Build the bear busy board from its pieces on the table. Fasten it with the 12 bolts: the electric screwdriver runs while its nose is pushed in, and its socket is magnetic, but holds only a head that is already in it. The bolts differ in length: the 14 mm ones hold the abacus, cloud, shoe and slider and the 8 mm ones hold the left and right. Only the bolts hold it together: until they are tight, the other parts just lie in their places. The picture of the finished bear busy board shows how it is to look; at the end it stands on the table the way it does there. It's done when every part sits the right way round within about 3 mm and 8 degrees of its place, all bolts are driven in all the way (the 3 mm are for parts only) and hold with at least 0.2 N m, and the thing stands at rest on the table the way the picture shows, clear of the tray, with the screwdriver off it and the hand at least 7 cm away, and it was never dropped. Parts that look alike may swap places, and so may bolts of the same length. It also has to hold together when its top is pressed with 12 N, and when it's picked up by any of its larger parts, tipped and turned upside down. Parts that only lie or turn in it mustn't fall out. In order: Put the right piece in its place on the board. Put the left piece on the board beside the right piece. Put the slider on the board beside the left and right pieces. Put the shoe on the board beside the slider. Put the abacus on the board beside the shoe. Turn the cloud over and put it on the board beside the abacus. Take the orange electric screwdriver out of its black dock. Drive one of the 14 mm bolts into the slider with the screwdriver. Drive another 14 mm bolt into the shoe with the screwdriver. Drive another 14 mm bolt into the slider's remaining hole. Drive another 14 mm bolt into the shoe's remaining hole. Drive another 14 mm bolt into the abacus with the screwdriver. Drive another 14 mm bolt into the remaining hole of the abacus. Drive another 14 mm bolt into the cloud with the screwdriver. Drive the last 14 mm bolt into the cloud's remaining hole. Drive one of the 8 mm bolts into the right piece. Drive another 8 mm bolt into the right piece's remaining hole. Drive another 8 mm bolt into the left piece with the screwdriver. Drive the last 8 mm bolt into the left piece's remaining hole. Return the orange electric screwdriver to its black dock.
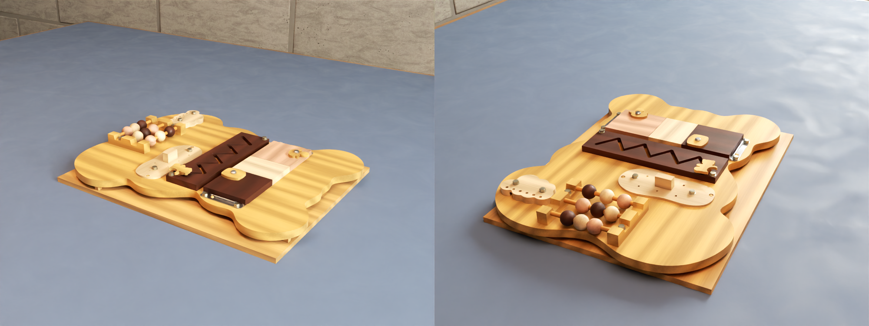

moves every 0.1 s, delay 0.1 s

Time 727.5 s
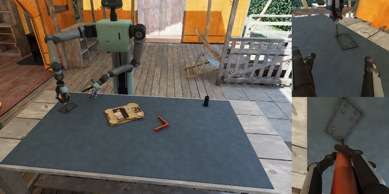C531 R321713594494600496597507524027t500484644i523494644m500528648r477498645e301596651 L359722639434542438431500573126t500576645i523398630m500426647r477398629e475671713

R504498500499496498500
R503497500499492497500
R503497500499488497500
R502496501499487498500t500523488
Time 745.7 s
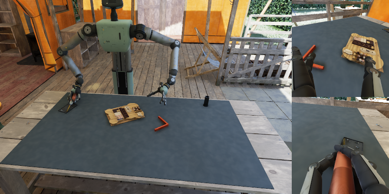C531 R328732622490548413401487504026t500485644i523494644m500529647r477498645e297635698 L518707590434542438432500573126t500576645i523398630m500426647r477398629e569619689

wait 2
Re519518591
hold
Rt500522489
Rr500498499
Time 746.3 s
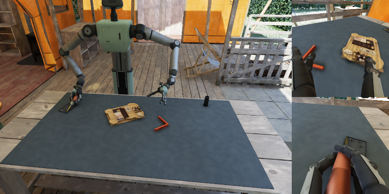C531 R332733622489548413401488506027t500487644i523494644m500532646r477499645e301641713 L518707590434542438432500573126t500576645i523398630m500426647r477398629e569619689

hold
hold
hold
hold
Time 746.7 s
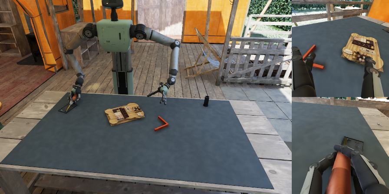C531 R328732622490548413401487504027t500486644i523493644m500530646r477498645e302640721 L518707590434542438431500573126t500576645i523398630m500426647r477398629e569619689

hold
hold
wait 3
Ri500500501
R498498499
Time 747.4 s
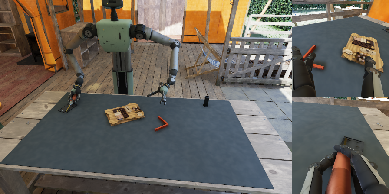C531 R328732622490549413401488504027t500486644i523493644m500530646r477498645e302640721 L518707590434542438432500573126t500576645i523398630m500426647r477398629e569619689

R498497500i500499500
R498496501t500523488i500499499
R499493503500500500500
R499489505501499501500
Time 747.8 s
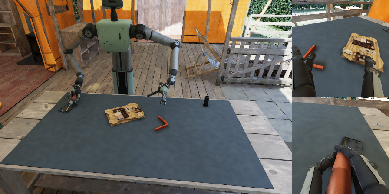C531 R328731623491549413401488504027t500486644i523493644m500530646r477498645e301638721 L518707590434542438432500573126t500576645i523398630m500426647r477398629e569619689

R499485507502498503500
R498482504505495508500
R497480496510490517500
R496481489514484524500
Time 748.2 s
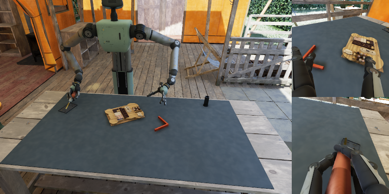C531 R327724623491555417404474494027t500486644i523493644m500530646r477498645e296630719 L518707590434542438432500573126t500576645i523398630m500426647r477398629e569619689

R496482486517480527500
R495483485519477527500
R495483483520474528500
R496483483520472526500
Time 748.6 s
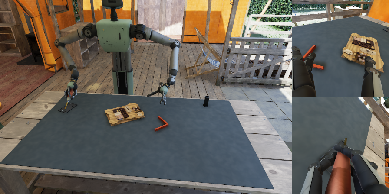C531 R325717617490573432431446452027t500486644i523493644m500530646r477498645e289618711 L518707590434542438431500573126t500576645i523398630m500426647r477398629e569619689

R496482484520471524500
R495482485520471521500
R493482484519470519500
R493482483520469518500r500499500
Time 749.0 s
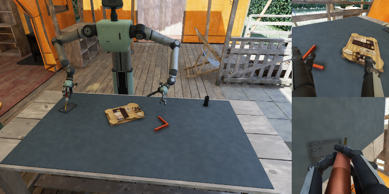C531 R323710609489586451481450416027t500486644i523493644m500530646r477498645e288615702 L518707590434542438432500573126t500576645i523398630m500426647r477398629e569619689

R494483483521467516500e509516461
R494482482521464514500
R494483482522463511500
R496485483521464509500
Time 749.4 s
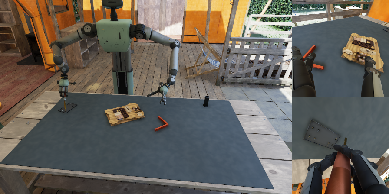C531 R319703602489596474538480410027t500486644i523493644m500530646r477498645e292621684 L518707590434542438432500573126t500576645i523398630m500426647r477398629e569619689

R497487486518469506500m500467488e513495453
R499489489515474503500e508479457
R498490490512478502500e507473463
R498492492509483502500e507476470
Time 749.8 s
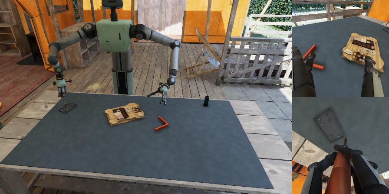C531 R318699596490599493573502432027t500486644i523493644m500530646r477498645e296614666 L518707590434542438432500573126t500576645i523398630m500426647r477398629e569618689

R497494495506489501500
R499496498503495500500e504493490
hold
hold
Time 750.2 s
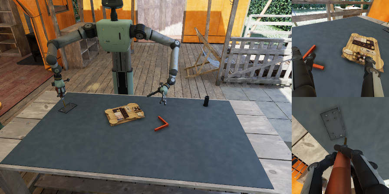C531 R317698595490599498580507440027t500486644i523493644m500530646r477498645e297610661 L518707590434542438432500573126t500576645i523398630m500426647r477398629e569618689

hold
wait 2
Rr500498499
hold
hold
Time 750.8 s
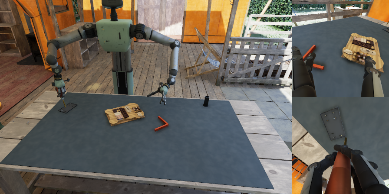C531 R317698595490599498580507440027t500486644i523493644m500530646r477498645e297610661 L518707590434542438432500573126t500576645i523398630m500426647r477398629e569618689

hold
hold
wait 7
Rt500523487
hold
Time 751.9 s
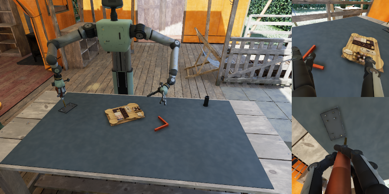C531 R317698595490599498580507440027t500486644i523493644m500530646r477498645e297610661 L518707590434542438432500573126t500576645i523398630m500426647r477398629e569618689

hold
hold
hold
hold
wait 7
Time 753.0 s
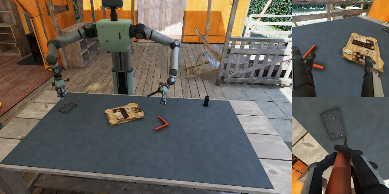C531 R317698595490599498580507440027t500486644i523493644m500530646r477498645e297610661 L518707590434542438432500573126t500576645i523398630m500426647r477398629e569618689

hold
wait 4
B500501500
B500505500
R500498501 B500511500
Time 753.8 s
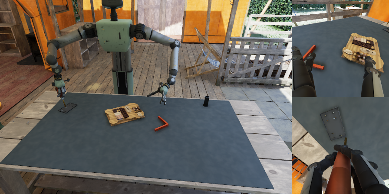C531 R318698595490599498580507440027t500486644i523493644m500530646r477498645e298610661 L519707590434542438432500573126t500576645i523398630m500426647r477398629e570618689

B500518500
B499525500
B499532500
B499538500
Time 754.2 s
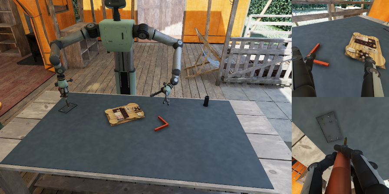C531 R328698594490599498580507440027t500486644i523493644m500530646r477498645e309610660 L529707589434542438431500573126t500576645i523398630m500426647r477398629e580618688

B500543499
B500548499
B499552500
B499557500
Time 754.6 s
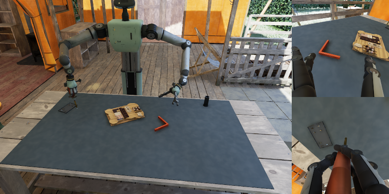C531 R349698592490599498579507440027t500486644i523493644m500530646r477498645e330610658 L550707587434542438432500573126t500576645i523398630m500426647r477398629e601618686

B499560500
B499563500
B499565500
B499568499
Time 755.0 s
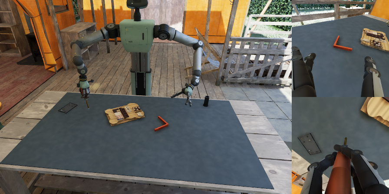C531 R377698589490599498579507440027t500486644i523493644m500530646r477498645e357610655 L578707584434542438432500573126t500576645i523398630m500426647r477398629e629618683

B499569499
B499569500
B499569500
B499568500
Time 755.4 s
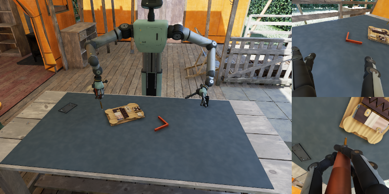C531 R407698586490599498579507439027t500486644i523493644m500530646r477498645e388610652 L608707580434542438432500573126t500576645i523398630m500426647r477398629e660618680

B499566500
B498564500
B499561499
B499558499
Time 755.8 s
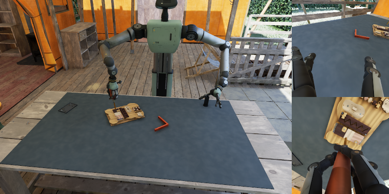C531 R436698583490599498579507439027t500486644i523493644m500530646r477498645e416610649 L636707578433542438432500573126t500576645i523398630m500426647r477398629e688618677

B499554500
B499550500
B500545500
B499539500
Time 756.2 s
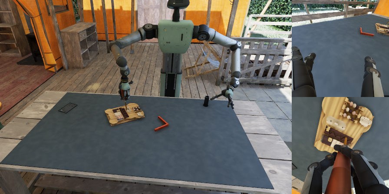C531 R458698581489599498579507439027t500486644i523493644m500530646r477498645e438610647 L659707575433542438432500573126t500576645i523398630m500426647r477398629e710618674

B499533500
B500526500
B500520500
B500514500
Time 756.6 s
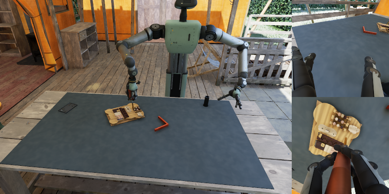C531 R470698580490599498579507439027t500486644i523493644m500530646r477498645e450610646 L671707574433542438432500573126t500576645i523398630m500426647r477398629e722618673

B500507500
hold
hold
hold
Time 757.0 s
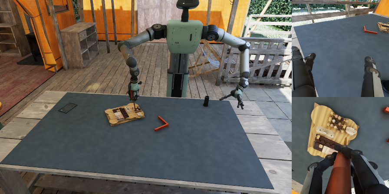C531 R471698579490599498579507439027t500486644i523493644m500530646r477498645e452610646 L672707574433542438432500573126t500576645i523398630m500426647r477398629e724618673

hold
hold
hold
hold
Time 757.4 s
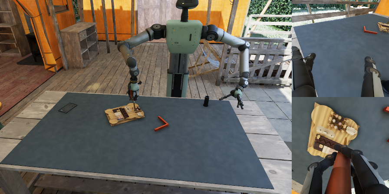C531 R472698579490599498579507439027t500486644i523493644m500530646r477498645e452610646 L672707574433542438432500573126t500576645i523398630m500426647r477398629e724618673

hold
hold
hold
Rr500497498
hold
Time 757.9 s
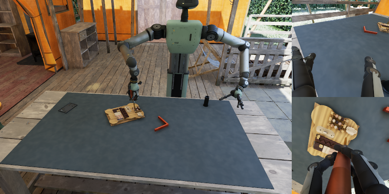C531 R471698579490599498579507439027t500486644i523493644m500530646r477497645e452610646 L672707574433542438432500573126t500576645i523398630m500426647r477398629e724618673

Rr500498499
hold
hold
hold
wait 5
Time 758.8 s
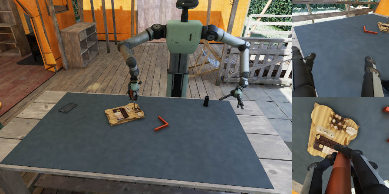C531 R471698579490599498579507439027t500486644i523493644m500530646r477498645e452610646 L672707574433542438432500573126t500576645i523398630m500426647r477398629e724618673

hold
hold
hold
hold
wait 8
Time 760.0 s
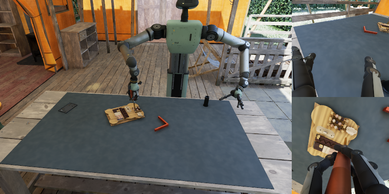C531 R471698579490599498579507439027t500486644i523493644m500530646r477498645e452610646 L672707574433542438432500573126t500576645i523398630m500426647r477398629e724618673

hold
Rt500524487
hold
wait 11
R500498504500498500500 L498499502
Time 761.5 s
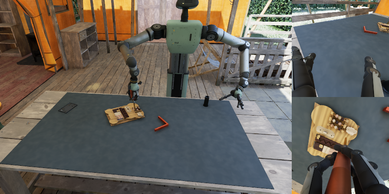C531 R471698579490599498579507439027t500486644i523493644m500530646r477498645e452610646 L672707574433542438432500573126t500576645i523398630m500426647r477398629e724618673

R501496508500495501500 L494500502500501500500
R503495515499491501500e493492508 L487501504500503500500
R505495522499487502500e490487513 L479501506500504499500
R508494530499481503500e488483517 L469502508500505499500
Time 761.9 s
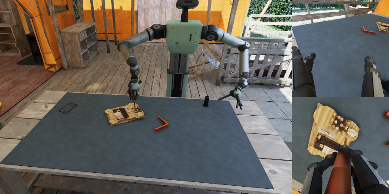C531 R472697584488599496585508448027t500486644i523493644m500530646r477498645e449607650 L668708574432542440434500575126t500576645i523398630m500426647r477398629e723619672

R510492537499475504500e486479521 L460504510501507499500
R509494540499474504500e487480522 L454505510501508499500
R507499535500478504500 L452504509500508499500
R505504527500483503500 L451504509500509499500
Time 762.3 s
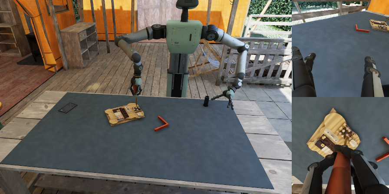C531 R476695599484598490597513481027t500486644i523493644m500530646r477498645e443599660 L650710579427544448442500582126t500576645i523398630m500426647r477398629e721626670

R504506518500489501500 L452504509501509499500
R502506510501494500500 L452504509501508499500
R501506504 L450505509500508499500
R501504501500500500500 L448505509500509500500
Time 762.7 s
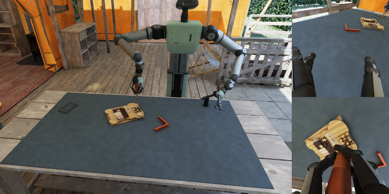C531 R478698605484598488599516496027t500486644i523493644m500530646r477498645e442600663 L628712582421545458453500588126t500576645i523398630m500426647r477398629e715636667

Rr500499499 L449504509501509500500e480522485
L450504510501509499500
L453505510500509499500
L454504510500509500500
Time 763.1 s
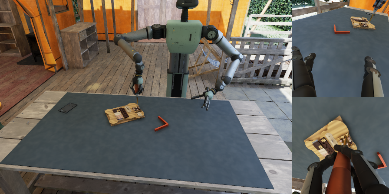C531 R478699605484598488599516495027t500486644i523493644m500530646r477498645e443600662 L605714587416545470466500594126t500576645i523398630m500426647r477398629e706646661

Rr500499500 L455500507500508500500
L454501505500508500500
L451504505500508500500
L450505507500508500500
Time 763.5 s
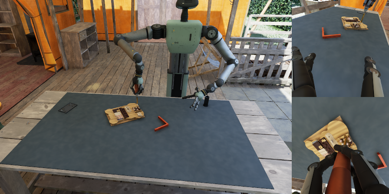C531 R478699605484598488599516495027t500486644i523493644m500530646r477498645e443600662 L584716590413545480478500598126t500576645i523398630m500426647r477398629e694655654

L451504510500509500500
Rt500524486 L453504511500509501500e468513478
L456504510500508501500
L455504509500508500500
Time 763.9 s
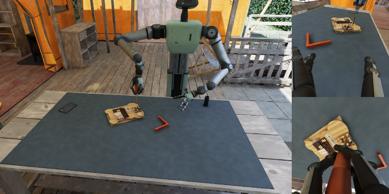C531 R478699605484598488599516495027t500486644i523493644m500530646r477498645e442600662 L562718594411544492491500600126t500576645i523398630m500426647r477398629e679662645

Ri500498499r500498499 L452505509500508500500
L451506509500508501500
L453507508500508501500
L460505507500507501500
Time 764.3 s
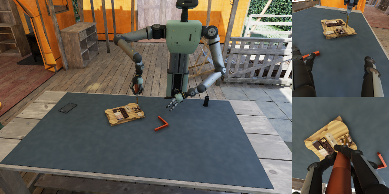C531 R478699605484598488599516495027t500486644i523493644m500530646r477498645e443600662 L540721598410543503504500600126t500576645i523398630m500426647r477398629e660665637

L468502508500506501500
L478501506499504500500
L485501503499503500500
L492500501
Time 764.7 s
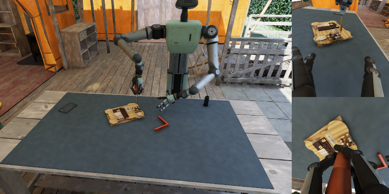C531 R478699605484598488599516495027t500486644i523493644m500530646r477498645e443600662 L527723601410542511512500599126t500576645i523398630m500426647r477398629e649665633

hold
hold
hold
L501499501
hold
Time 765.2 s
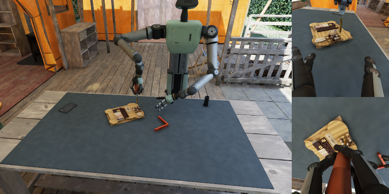C531 R478699605484598488599516495027t500486644i523493644m500530646r477498645e443600662 L525723601410542511513500599126t500576645i523398630m500426647r477398629e648665633

hold
hold
hold
hold
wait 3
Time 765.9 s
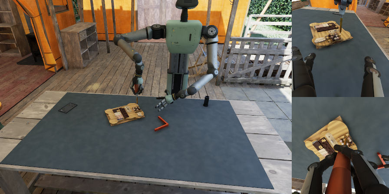C531 R478699605484598488599516495027t500486644i523493644m500530646r477498645e443600662 L525723601410542511513500599126t500576645i523398630m500426647r477398629e648665633

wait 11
Rm500467489
hold
hold
hold
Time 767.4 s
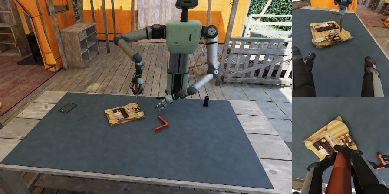C531 R478699605484598488599516495027t500486644i523493644m500530646r477498645e443600662 L525723601410542511513500599126t500576645i523398630m500426647r477398629e648665633

hold
hold
hold
hold
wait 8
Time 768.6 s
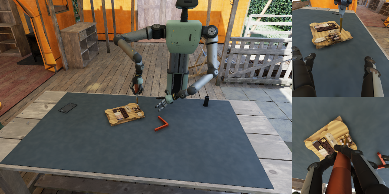C531 R478699605484598488599516495027t500486644i523493644m500530646r477498645e443600662 L525723601410542511513500599126t500576645i523398630m500426647r477398629e648665633

hold
hold
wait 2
Rr500499500
R502499501500500503500
